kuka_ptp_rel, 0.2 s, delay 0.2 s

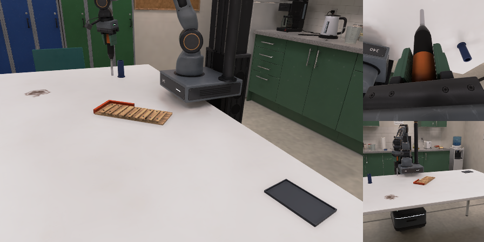R joints 25 12 108 -8 65 -53, 410 -186 260, -12 -8 -99, 53 -85 0, 33. Torso joints 480. Base. Camera 726 1208 469, -42 -81 -41, -89 45 3

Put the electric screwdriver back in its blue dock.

PTP_REL {A1 5.61, A2 1.38, A3 -2.86, A4 -0.49, A5 1.23, A6 -3.34}
GRIP(0.1)
